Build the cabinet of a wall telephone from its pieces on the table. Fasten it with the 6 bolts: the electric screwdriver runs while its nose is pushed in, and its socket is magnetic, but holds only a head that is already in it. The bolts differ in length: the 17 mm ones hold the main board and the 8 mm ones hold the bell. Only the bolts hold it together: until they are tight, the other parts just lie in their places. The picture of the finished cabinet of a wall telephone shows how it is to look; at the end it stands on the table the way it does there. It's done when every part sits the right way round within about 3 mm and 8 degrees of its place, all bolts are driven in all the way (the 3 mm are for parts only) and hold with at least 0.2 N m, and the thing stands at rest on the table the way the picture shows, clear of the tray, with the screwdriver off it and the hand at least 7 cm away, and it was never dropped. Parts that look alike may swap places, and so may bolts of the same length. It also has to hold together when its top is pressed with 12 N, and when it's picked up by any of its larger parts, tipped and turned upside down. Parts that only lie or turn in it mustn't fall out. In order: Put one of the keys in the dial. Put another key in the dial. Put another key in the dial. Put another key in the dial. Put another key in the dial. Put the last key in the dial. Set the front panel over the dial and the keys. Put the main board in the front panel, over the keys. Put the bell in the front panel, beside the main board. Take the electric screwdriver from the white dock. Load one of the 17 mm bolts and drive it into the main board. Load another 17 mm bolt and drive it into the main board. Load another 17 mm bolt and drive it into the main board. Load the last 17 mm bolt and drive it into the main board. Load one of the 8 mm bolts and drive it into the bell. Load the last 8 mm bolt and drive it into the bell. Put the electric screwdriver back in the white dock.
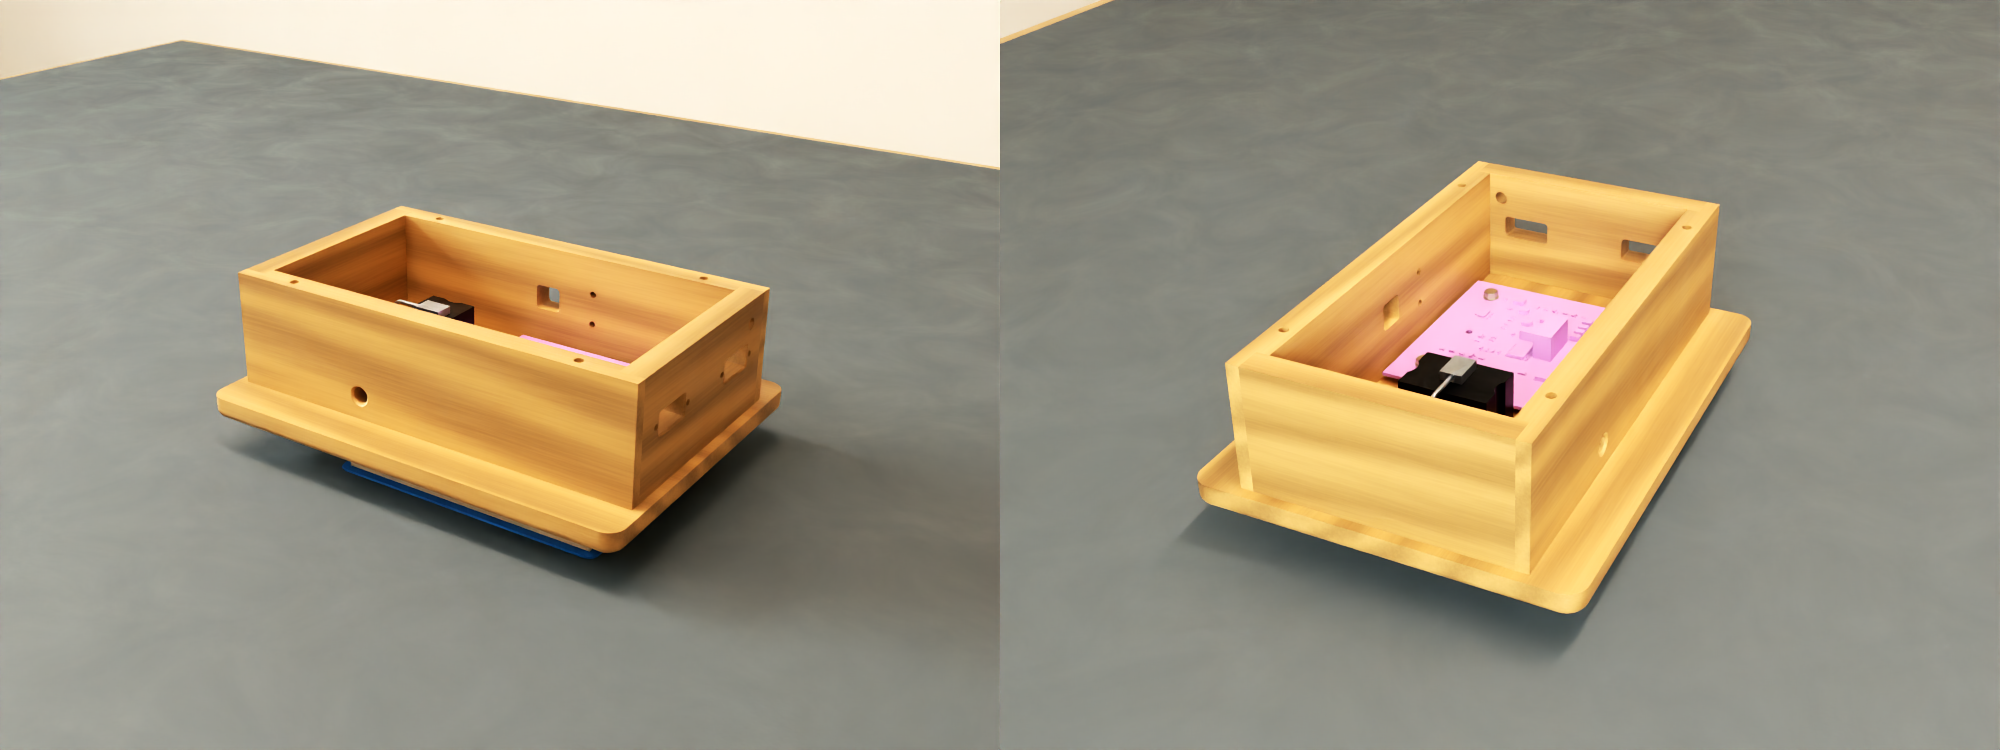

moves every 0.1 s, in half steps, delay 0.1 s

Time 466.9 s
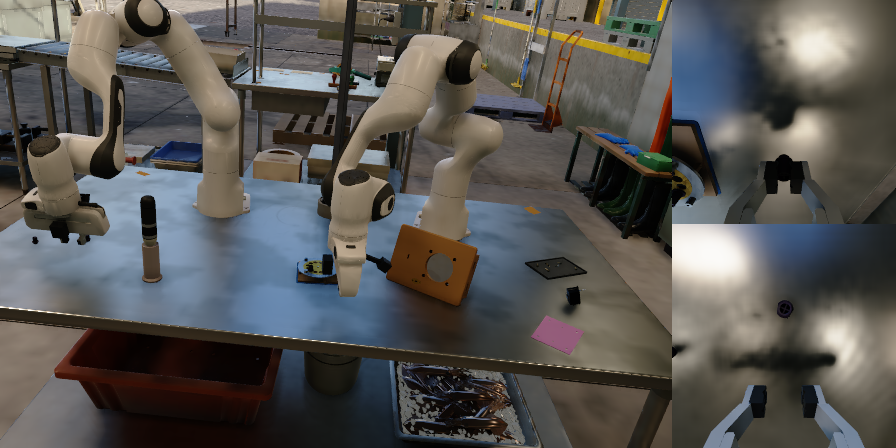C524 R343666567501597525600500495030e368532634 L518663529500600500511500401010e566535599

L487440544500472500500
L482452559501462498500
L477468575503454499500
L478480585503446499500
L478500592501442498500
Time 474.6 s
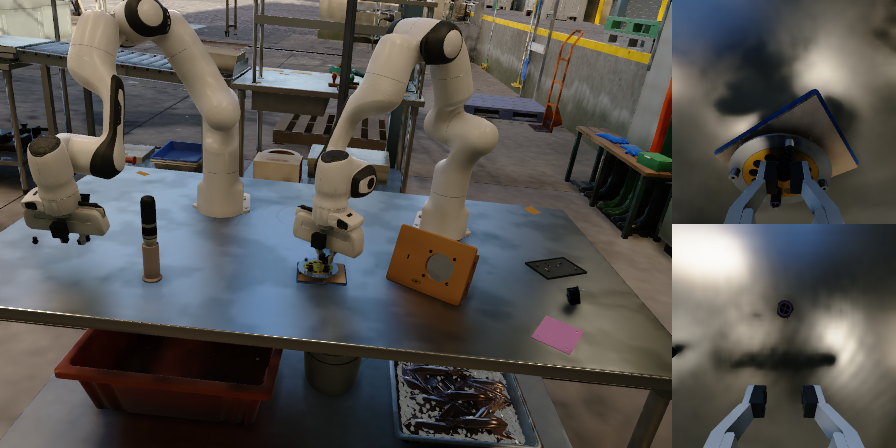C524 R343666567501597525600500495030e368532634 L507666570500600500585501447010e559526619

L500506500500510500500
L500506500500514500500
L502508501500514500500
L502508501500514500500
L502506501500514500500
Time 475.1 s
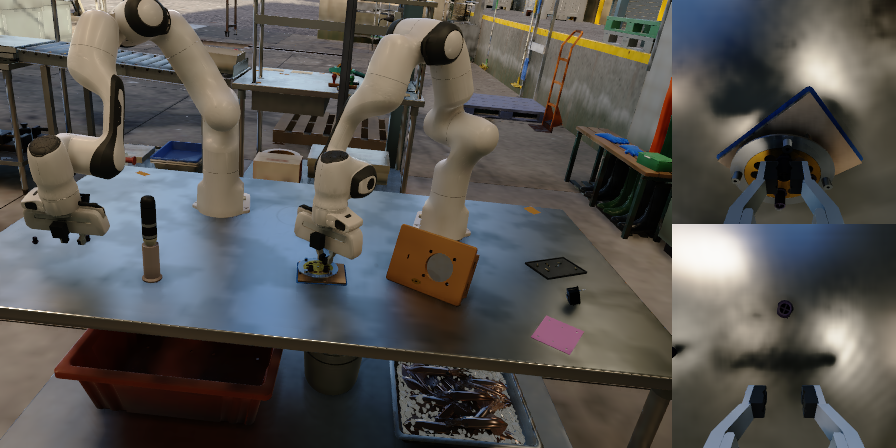C524 R343666567501597525600500495030e368532634 L507667569500600501579501439010e559527618

L502508501501514498500
L502508501501514498500
L501510503500510500500
L501512503
hold
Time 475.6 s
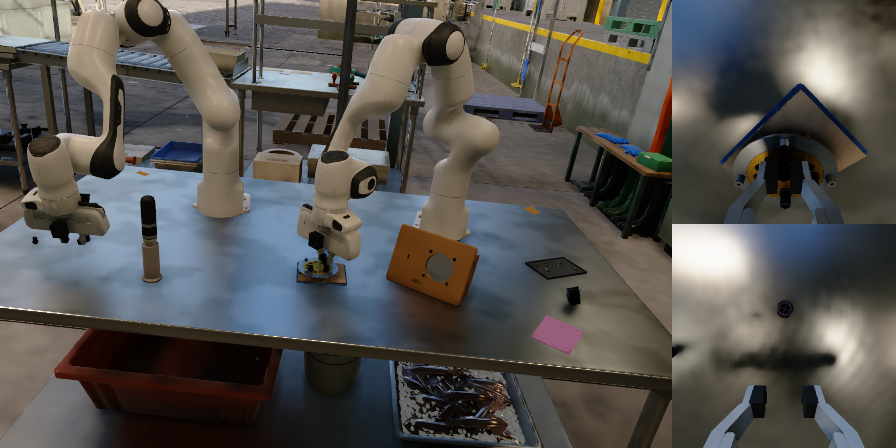C524 R343666567501597525600500495030e368532634 L507667569500600500572501431010e560527617

hold
hold
hold
hold
hold
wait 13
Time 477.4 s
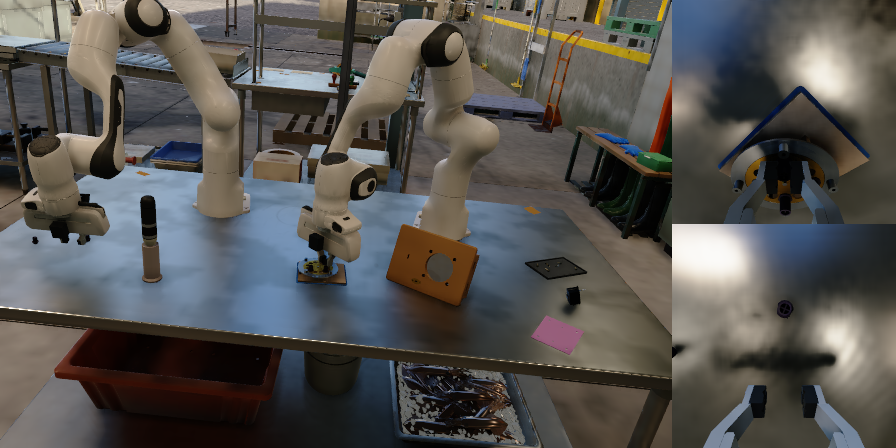C524 R343666567501597525600500495030e368532634 L508668569500600501572500431010e559527616

L499500502
L499494502
hold
L500496500
L501498498500496500500
L503498499500488500500
L502500501500484500500
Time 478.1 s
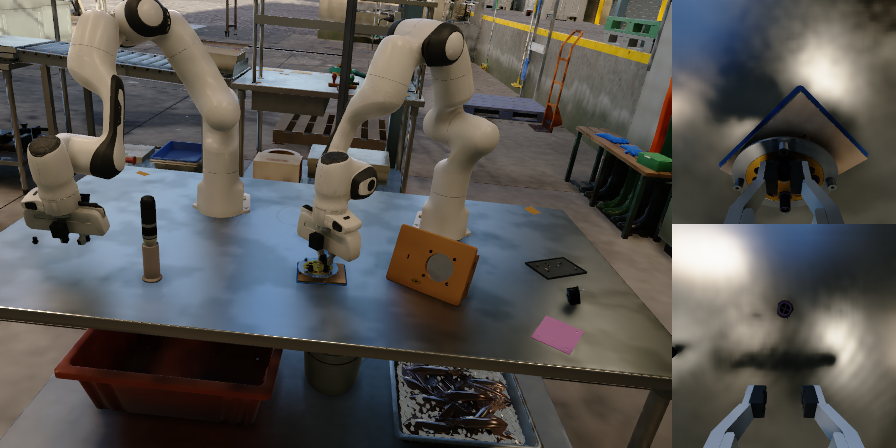C524 R343666567501597525600500495030e368532634 L508667569500600501573500432010e559527617

L503502502501488498500
hold
L502504504501502498500
L501504503500510500500
L501504503500516500500
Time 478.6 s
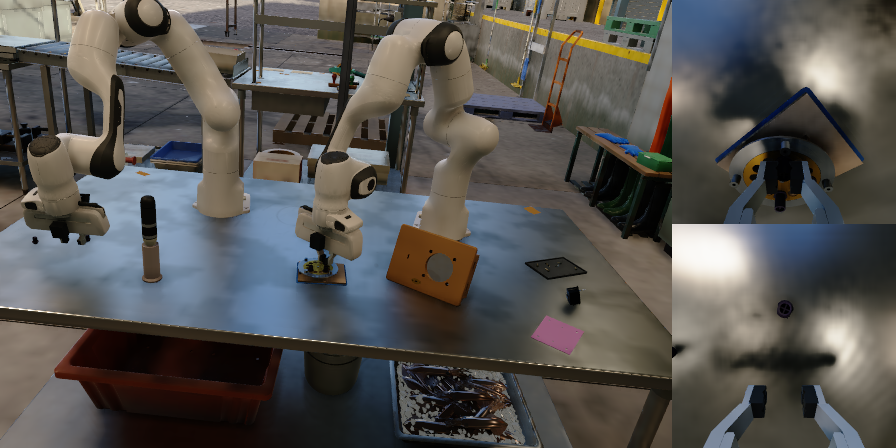C524 R343666567501597525600500495030e368532634 L508667569500600501578500438010e559527617

L500502504500518500500
L498502503501520498500
L498502503501518498500
L499502502500514500500
hold
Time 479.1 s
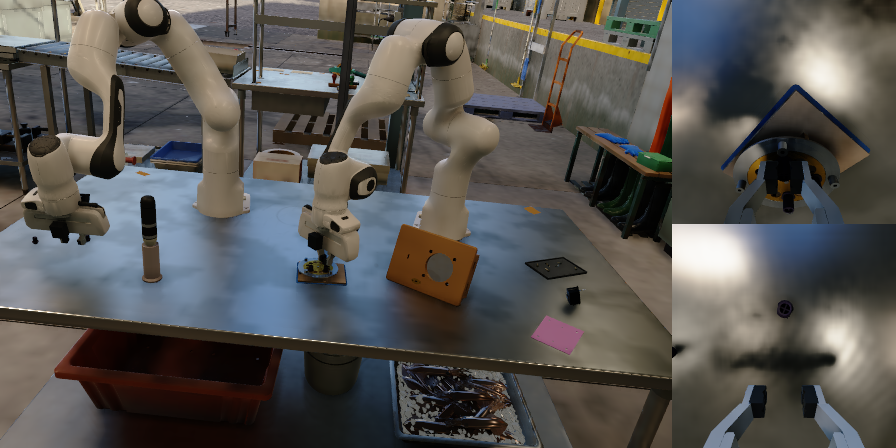C524 R343666567501597525600500495030e368532634 L508667569501600500567500426010e559527616

L497500501502498501500
L497500501502490501500
L499502502500484500500
L502502501500486500500
L502504501
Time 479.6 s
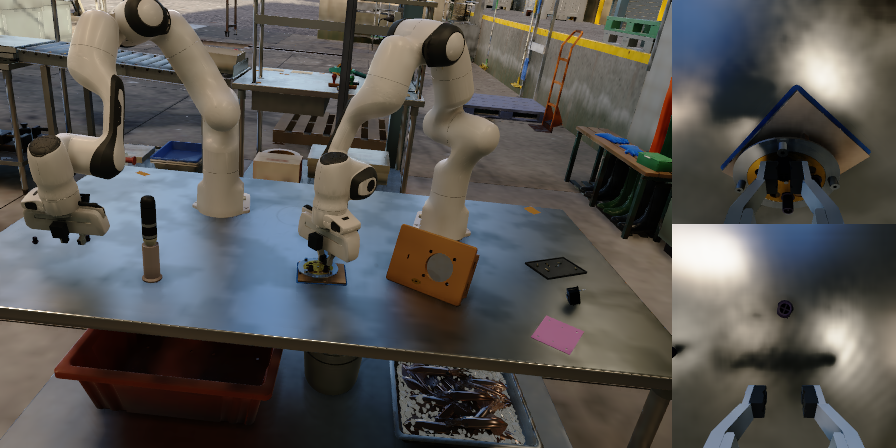C524 R343666567501597525600500495030e368532634 L508667569500600501570500429010e559527616

hold
L500506500
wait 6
L500506500500500500515
L500506500500500500507
hold
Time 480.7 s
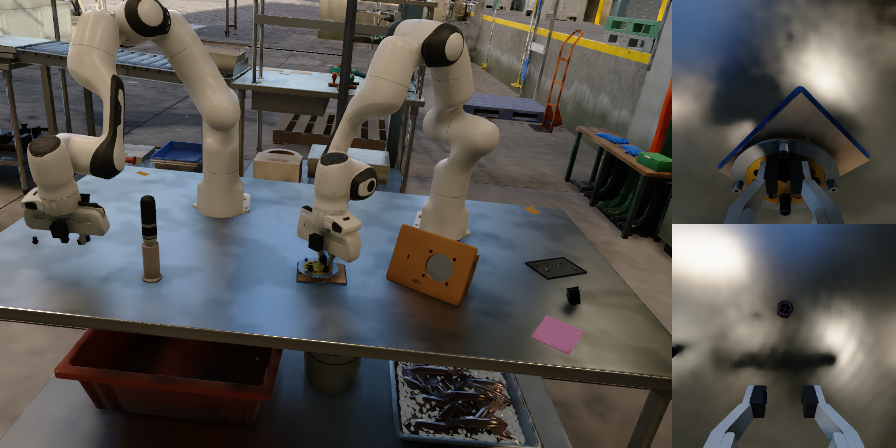C524 R343666567501597525600500495030e368532634 L508668569500600501572501431010e559527616

L500502500
hold
hold
hold
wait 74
R502498513494508501500 L500492500
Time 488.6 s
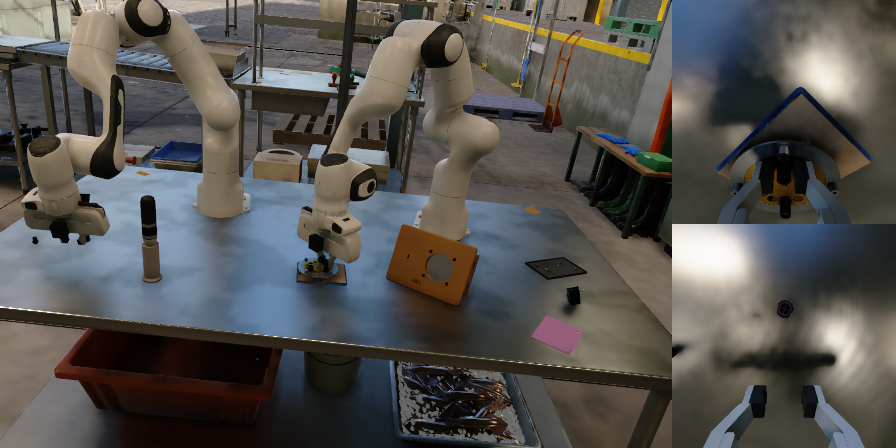C524 R343666567501597525600500495030e368532634 L508668569500600501572501431017e559528616

R503496530488518504494 L503482499
R502496543482528506500 L510472495500502500500
R505496550481532505500 L521468489500506500500
R503498551481532505500 L534462479500512500500
R501502548481530505500 L548460471500516500500
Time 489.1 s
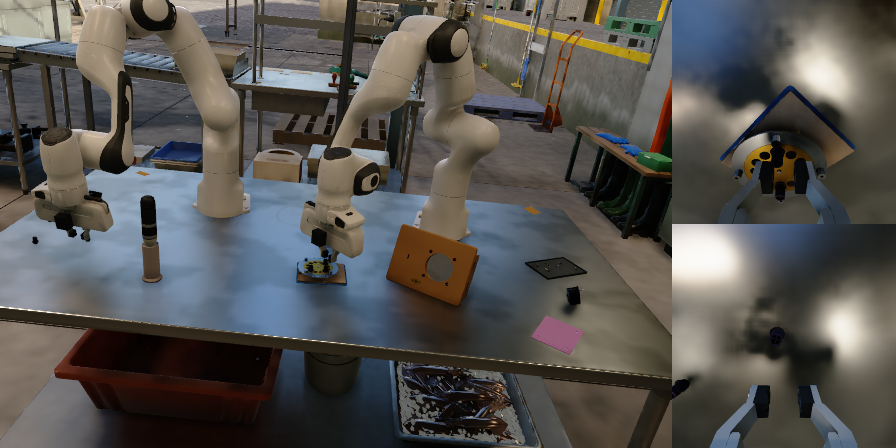C524 R344665575501599513597502477024e372527640 L510663568500600501571500429017e563524618

R502510539485524502500 L563460459500520500500
R502514527490516501500 L574460449501524498500
R503518514493508500500 L582462443501526498500
R501518506 L586466445500526500500
R501518503 L589468447500526500500
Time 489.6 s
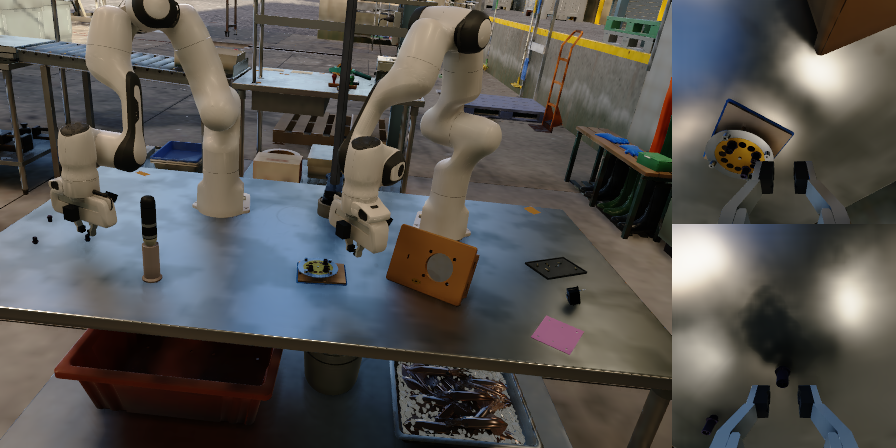C524 R344668584500600500591500458024e373525643 L527652557500600501555500416017e576518619

R500514500 L586464448500526500500
R500508500 L585464449501526498500
L586466452498526499500
L589466454498526499500
L593464456501526498500
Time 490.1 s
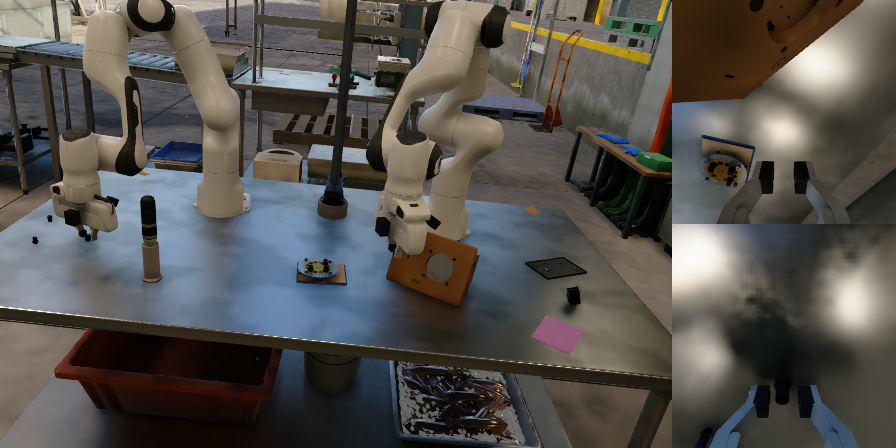C524 R344671585500600500591500458024e371527642 L551643543500600500531500405017e587514621

L594466454500526500500
L591468455500526500500
L583470457501524498500
L573470458498520499500
L563474463498516499500
